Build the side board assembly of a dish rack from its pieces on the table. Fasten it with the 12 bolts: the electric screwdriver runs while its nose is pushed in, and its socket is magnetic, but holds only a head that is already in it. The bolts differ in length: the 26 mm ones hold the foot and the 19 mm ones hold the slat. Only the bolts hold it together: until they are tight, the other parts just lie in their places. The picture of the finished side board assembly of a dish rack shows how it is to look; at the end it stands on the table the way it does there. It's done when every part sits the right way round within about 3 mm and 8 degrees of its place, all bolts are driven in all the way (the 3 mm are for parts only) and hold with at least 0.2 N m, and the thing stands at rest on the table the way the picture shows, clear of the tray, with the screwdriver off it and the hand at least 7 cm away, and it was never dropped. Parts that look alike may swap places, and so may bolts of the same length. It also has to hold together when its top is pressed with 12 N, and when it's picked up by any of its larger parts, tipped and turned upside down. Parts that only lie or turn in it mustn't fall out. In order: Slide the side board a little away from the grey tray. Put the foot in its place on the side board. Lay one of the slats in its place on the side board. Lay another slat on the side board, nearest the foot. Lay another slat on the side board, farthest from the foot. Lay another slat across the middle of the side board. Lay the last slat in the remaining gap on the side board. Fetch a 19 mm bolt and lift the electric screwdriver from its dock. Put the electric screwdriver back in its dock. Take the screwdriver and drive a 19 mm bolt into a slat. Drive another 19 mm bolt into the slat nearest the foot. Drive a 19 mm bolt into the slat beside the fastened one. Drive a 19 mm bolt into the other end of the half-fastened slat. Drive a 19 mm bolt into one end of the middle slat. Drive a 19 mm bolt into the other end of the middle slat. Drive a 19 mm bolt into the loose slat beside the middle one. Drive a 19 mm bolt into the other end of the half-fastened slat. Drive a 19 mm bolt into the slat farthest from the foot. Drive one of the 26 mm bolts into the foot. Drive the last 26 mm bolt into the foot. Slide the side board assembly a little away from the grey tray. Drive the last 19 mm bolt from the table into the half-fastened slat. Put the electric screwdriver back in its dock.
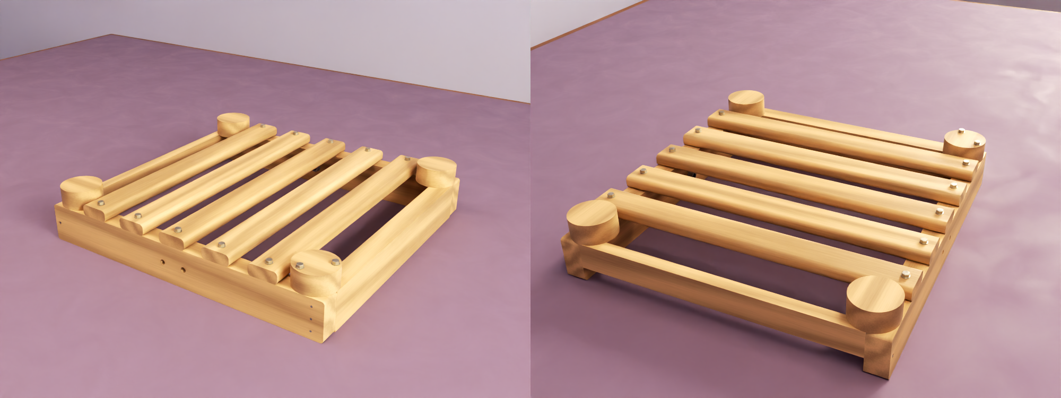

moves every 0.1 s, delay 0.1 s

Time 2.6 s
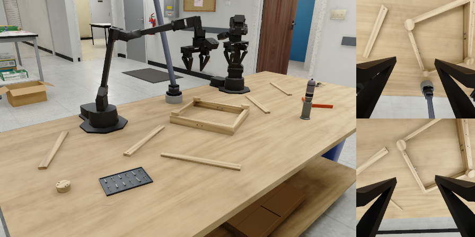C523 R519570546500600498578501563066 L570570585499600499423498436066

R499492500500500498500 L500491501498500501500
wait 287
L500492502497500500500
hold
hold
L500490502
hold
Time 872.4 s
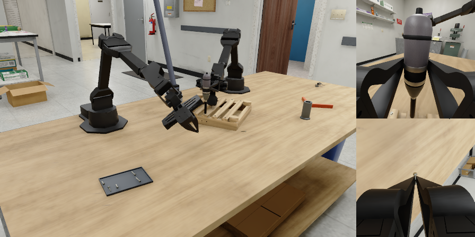C523 R517605465556582515580442516002 L531587543462492408408500538035

hold
hold
hold
hold
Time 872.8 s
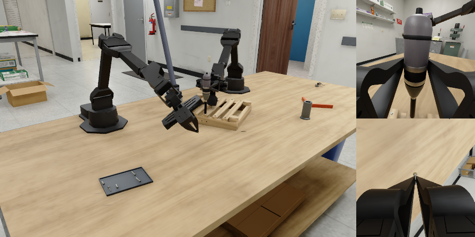C523 R517605465556582515580442516002 L531587543462492408408500538035

L500511500
hold
hold
hold
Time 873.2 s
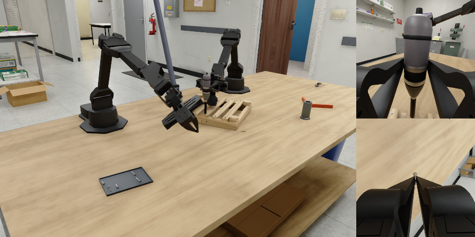C523 R517605465556582515580442516002 L531587543462492408408500538035

hold
L500511500502499499500
hold
hold
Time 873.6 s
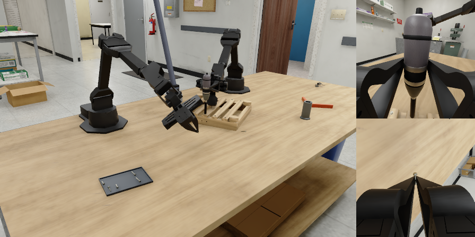C523 R517605465556582515580442516002 L531588543462492408407500538035

hold
hold
hold
R502478500
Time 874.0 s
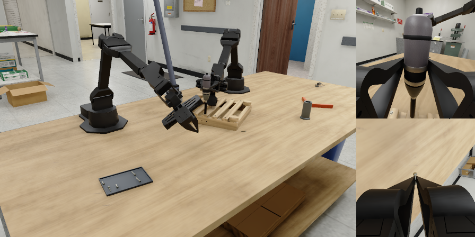C523 R517605465556582515580442516002 L531588543463492408407500538035

hold
hold
L501510500503500499500
hold
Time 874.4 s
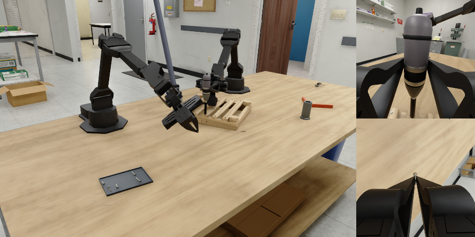C523 R517605465556582515580442516002 L531588543463492408407500538035

L501511500
hold
hold
hold
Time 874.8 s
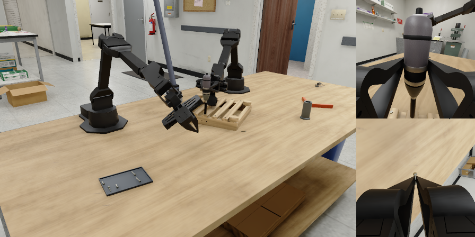C523 R517605465556582515580442516002 L531588543463492408407500538035

hold
hold
L500511500
L500512501
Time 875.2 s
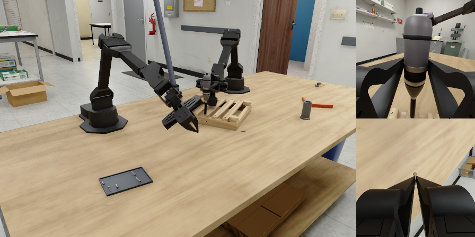C523 R517605465556582515580442516002 L531588543463492408407500538035

hold
hold
L500512500
hold
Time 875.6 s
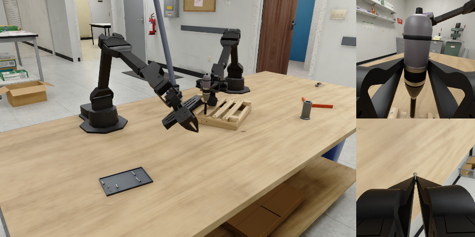C523 R517605465556582515580442516002 L531588543463492408407500538035

hold
hold
hold
hold
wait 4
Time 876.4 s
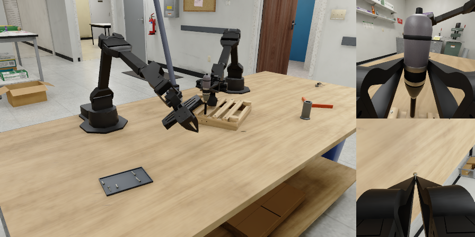C523 R517605465556582515580442516002 L531588543463493408407500538035

hold
hold
hold
hold
hold
hold
hold
hold
hold
hold
hold
hold
hold
hold
hold
hold
L500511501
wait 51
L500505500501500499500
R503479500 L499494500498500500500
R503479501 L500487499497499502500
L502485498497499504500
L506485496499498507500
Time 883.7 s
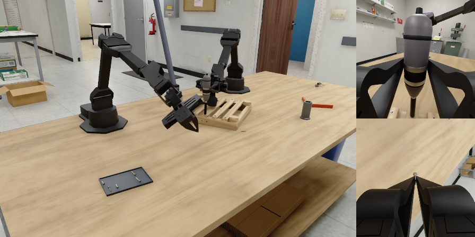C523 R517605465556582515580442516002 L531588543463492407407500537035

L510486493502498511500
R504478502497500496500 L515487490504497516500
R508476506499502494500 L519489489506498519500
R516473514502504492500 L521490488507499521500
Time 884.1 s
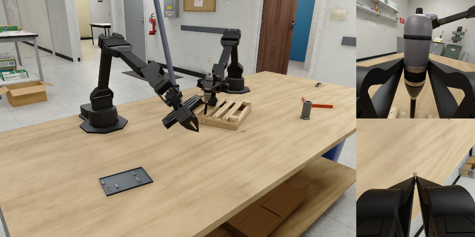C523 R517605466556581515580442516002 L534588541466492406407489535035

R527471525506506490500 L521490488507500522500
R537468535510508488500 L520481489505500521500
R544466544514510487500 L517462492501500519500
R547465550518511486500 L514445495497500514500
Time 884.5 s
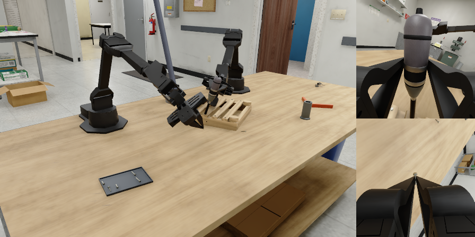C523 R527602475564574520576435501002 L542589538468494405412464532035

R547465554521512487500 L511433499493499508500
R546468555523512488500 L513422501490498503500
R546472555525511490500 L519415502488496499500
R546474555526511491500 L529413503488494496500
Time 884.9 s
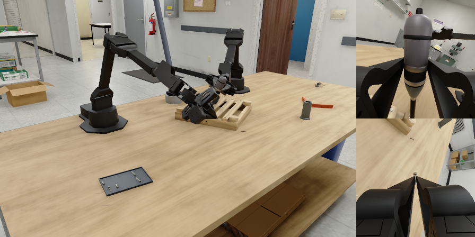C523 R539599489573563528569431477002 L544585537469495405414460531035

R546473555528511492500 L538409504488492493500
R546474556529510493500 L546404505487491491500
R546475556531510494500 L550399507486490490500
R546473556532509495500 L553398509486490489500
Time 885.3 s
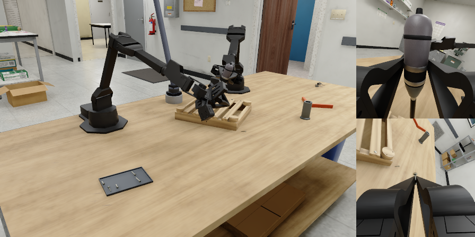C523 R553593506581548535559438449002 L554571537475494403408471526035

R546470555533509495500 L553397511487489488500
R546468554535509496500 L554398513487489488500
R547468553536509496500 L553400514488489487500
R546469550536509497500 L550407514489490488500
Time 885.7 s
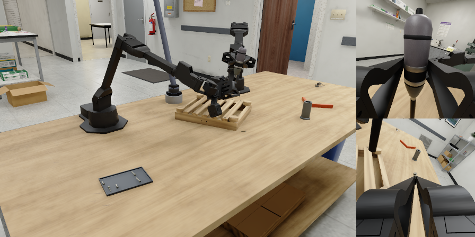C523 R566587522586531541551460424002 L569553538484492402402487517035

R543471547534508498500 L544417513490491490500
R536474540530507498500 L534438511492493493500
R527478530523505498500 L522466507494495495500
R519482520516504498500 L513485504496497498500
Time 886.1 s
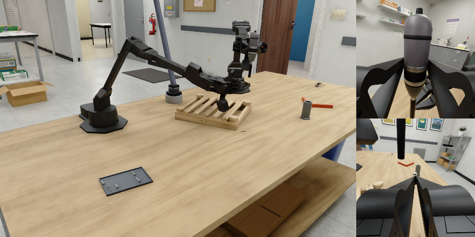C523 R579582537590516542543490410002 L581542538491493401400499509035

L506490503496499499500
L503493503
hold
hold
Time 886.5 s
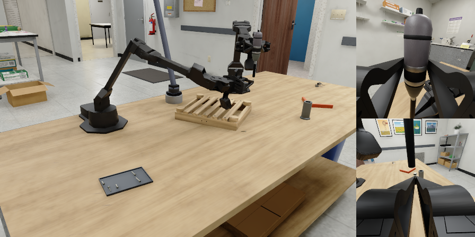C523 R582581540591512541541500409002 L583542538493492401400501507035

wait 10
L502489502
hold
hold
hold
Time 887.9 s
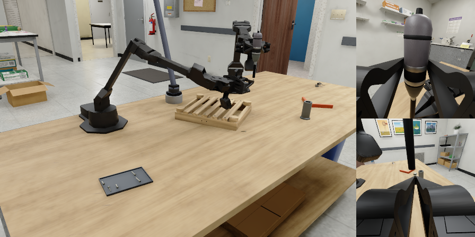C523 R582581540591512541541500409002 L583543538492492401400501507035

hold
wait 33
R501488500501500498500
hold
hold
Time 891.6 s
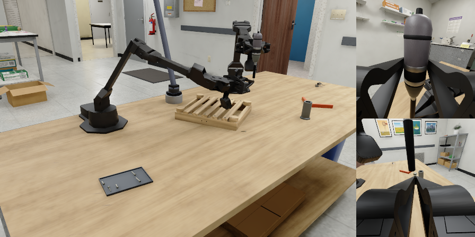C523 R582581540591511541541500409002 L583543538493492401400501507035

hold
hold
hold
hold
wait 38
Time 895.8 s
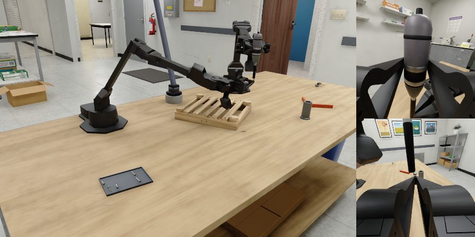C523 R582581540591511541541500409002 L583544538493493401400501507035

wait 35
R500488501
R500484501500500497500 L501486502496500501500
R499481501500500496500 L501488501
L501491500
L501493499
L501493499497499499500
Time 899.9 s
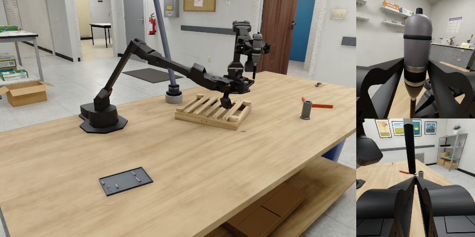C523 R582581540591511541541500409002 L583544538493491401400501507035

hold
L501493500497500501500
L500493500497500503500
L500493499497500500500
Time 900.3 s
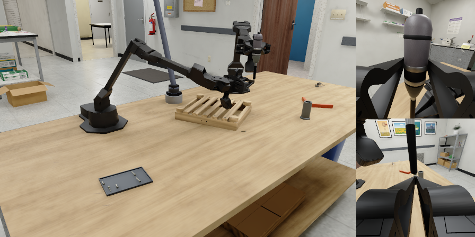C523 R582581540591511541541500409002 L583544537493490401400500507035

hold
L501493500498500500500
R498478502 L501491500497500503500
R497468502500500494500 L501492500498500501500
R496460502500500493500 L500493500498500500500
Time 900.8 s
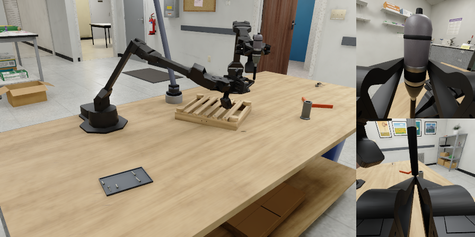C523 R582581540591511541541500409002 L583545537493490401400500507035

R496458503
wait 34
L500493501
R496458503500499492515
R496458503500499492510
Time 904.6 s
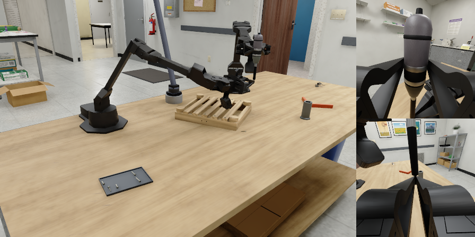C523 R582581540591511540540500409003 L583545537493490401400500507035

hold
hold
R496460502499500493496 L500489502
R493458501 L500486503497500500500
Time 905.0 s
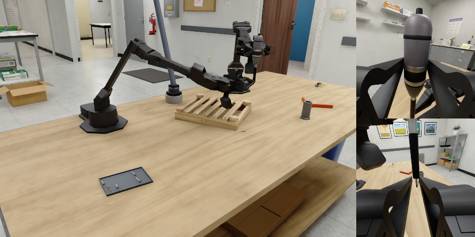C523 R582580540591510541541501409008 L583545537493491401400500507035

R488456499499500492505 L501480505495500500500
R479456494 L501466512493500500500
R469456488499500493500 L502453520490500500500
R459463477499500497500 L501452530489500500500
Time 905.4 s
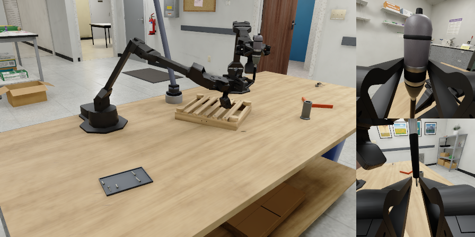C523 R580580540591511541541500409012 L583545537493490401400499507035

R453473468500499502500 L499454541488501500500
R449487459500499508500 L495465553489502501500
R448496453501500513500 L490481562491503501500
R447500449500502516500 L486493568492504501500
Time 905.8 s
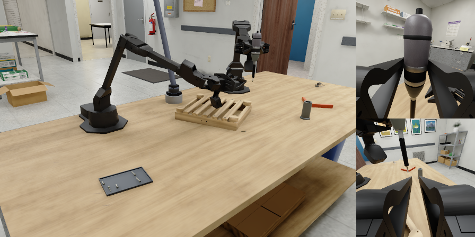C523 R567579530589517542541505409012 L583544545492487401400500508035

R447502447500503517500 L485501571492505501500
R448504446500504518500 L483505573493506501500
R449506446500505518500 L480508573493507501500
R449506446499507518500 L478509572494508502500
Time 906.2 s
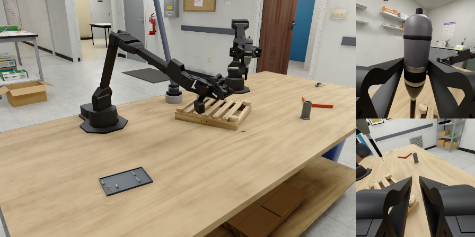C523 R552587513585536540536517408012 L578553564488486402401501512035

R449505446499508518500 L477510570494508502500
R450502444499509518500 L476512569494509502500
R451501443499510517500 L476514568495510502500
R453505443499510518500 L476516565495511501500
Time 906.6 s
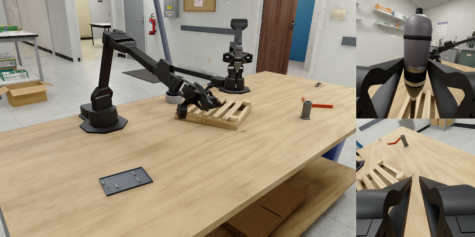C523 R537595496577554534522527406012 L571563584480486403402500520035

R455506442499511518500 L476518560496511501500
R454507442499512519500 L479522548497510501500
R451510441500513519500 L483525535498508501500
R448513441500515520500 L489522522498506502500
